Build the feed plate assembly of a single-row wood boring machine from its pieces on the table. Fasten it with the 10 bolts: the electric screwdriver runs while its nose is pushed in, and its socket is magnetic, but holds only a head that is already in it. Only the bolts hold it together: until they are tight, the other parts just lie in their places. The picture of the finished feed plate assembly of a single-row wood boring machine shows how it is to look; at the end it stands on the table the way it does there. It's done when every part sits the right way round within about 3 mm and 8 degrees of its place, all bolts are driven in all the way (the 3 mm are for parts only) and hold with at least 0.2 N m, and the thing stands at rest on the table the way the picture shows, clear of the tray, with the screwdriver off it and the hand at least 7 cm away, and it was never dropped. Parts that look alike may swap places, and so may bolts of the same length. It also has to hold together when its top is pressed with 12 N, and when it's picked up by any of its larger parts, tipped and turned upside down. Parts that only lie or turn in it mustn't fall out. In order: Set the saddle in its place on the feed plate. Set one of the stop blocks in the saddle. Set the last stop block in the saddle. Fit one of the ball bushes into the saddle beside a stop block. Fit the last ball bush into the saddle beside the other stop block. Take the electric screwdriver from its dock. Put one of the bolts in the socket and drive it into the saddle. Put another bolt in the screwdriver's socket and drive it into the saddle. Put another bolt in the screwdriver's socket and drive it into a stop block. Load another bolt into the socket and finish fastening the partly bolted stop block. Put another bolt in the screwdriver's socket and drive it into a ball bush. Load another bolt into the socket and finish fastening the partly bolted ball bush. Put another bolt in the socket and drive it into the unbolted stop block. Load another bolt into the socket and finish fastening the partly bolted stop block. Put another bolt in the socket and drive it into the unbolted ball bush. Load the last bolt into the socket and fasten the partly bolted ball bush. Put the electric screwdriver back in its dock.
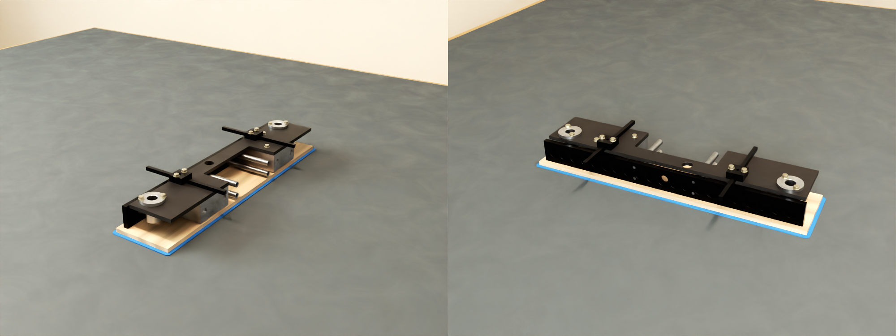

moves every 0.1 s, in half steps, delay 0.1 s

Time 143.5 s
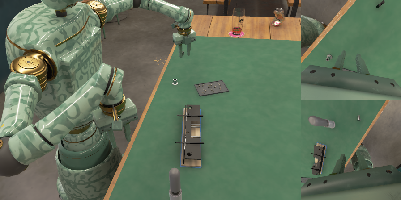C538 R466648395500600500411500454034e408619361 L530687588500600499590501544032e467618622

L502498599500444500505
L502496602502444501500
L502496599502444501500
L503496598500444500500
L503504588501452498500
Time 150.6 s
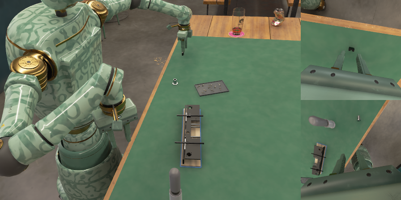C538 R466648395500600500411500454034e408619361 L533703627500600499534501594035e465621623

L492508501
L493508502
L495510503
L496510502
L497510500
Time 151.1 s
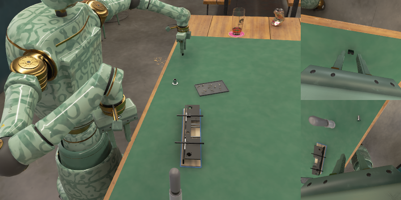C538 R466648395500600500411500454034e408619361 L531706627501600500534500594035e464621623

L498510499
L498508499
L500508500
L500506500
L500504500
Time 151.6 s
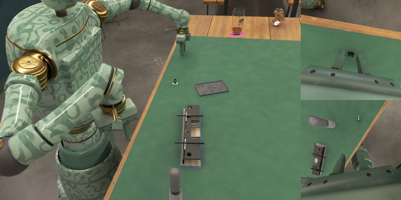C538 R466648395500600500411500454034e408619361 L531708627500600500534500594035e465623623

hold
hold
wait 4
L497498500500500500465
hold
L500500500
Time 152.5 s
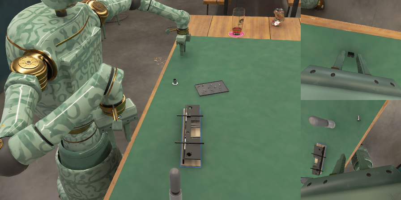C538 R466648395500600500411500454034e408619361 L531709627501600500534500594019e465623623

hold
hold
L500500500
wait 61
L500496500
L500488500
L500476500
L498460499
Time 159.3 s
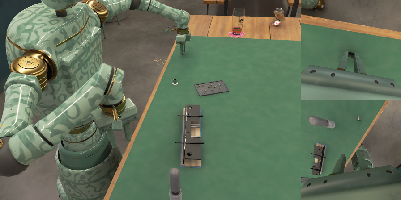C538 R466648395500600500411500454034e408619361 L531707627501600500534500594018e464622623

L500450497
L501448493497498500500
L502450481495490503500
L506456461491478505500
L510462441486470507500
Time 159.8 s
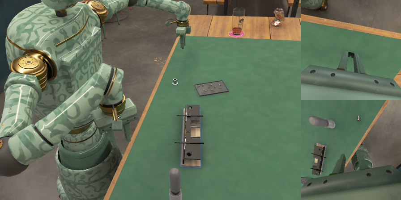C538 R466648395500600500411500454034e408619361 L532694624500600497528503596018e462618625

L514468426482462509500
L519470417481458510500
L518470414481456513500e530500483
L517470416480456515500
L517468416482458516500
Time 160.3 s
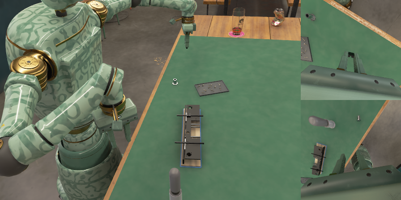C538 R466648395500600500411500454034e408618361 L536685603494598480489519598018e469618621

L514470416483458517500
L514468416482458519500
L514468416484460520500
L515468419485460521500
L516468417484460523500
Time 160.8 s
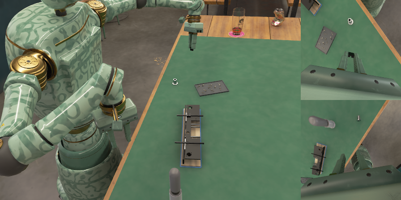C538 R466648395500600500411500454034e408618361 L540677579488592462448527581018e477619615

L515468419484460526500
L515468419484462526500e530492476
L516468417486462527500
R501500506500494500500 L516466417487464528500
R506500515504484498500e504498501 L516466417486466530500
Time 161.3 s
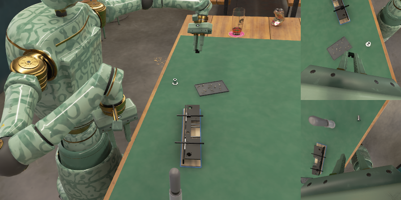C538 R466649395500600500412500453034e408619361 L545668556484582445417519552018e485618608

R514502527509468495500e509498502 L515468419486468530500
R526504544515450491500 L505474421488472527500
R533506558517438488500 L491484423494478521500
R535506565520430485500 L475492423496488512500
R534504566520428482500 L463498426496494505500
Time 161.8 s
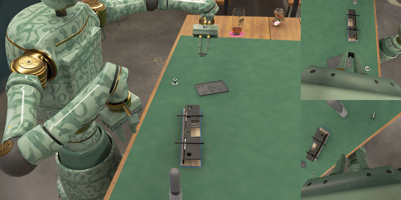C538 R472650406504599512440512421034e416624364 L545661534481572433404500528018e490618602

R535504565518430478500 L456502431
R535506565519430474500 L453504431
R535504565518430471500 L452506430
R533504563515432469500e541566541 L452506430
R534504566513432465500 L451504427
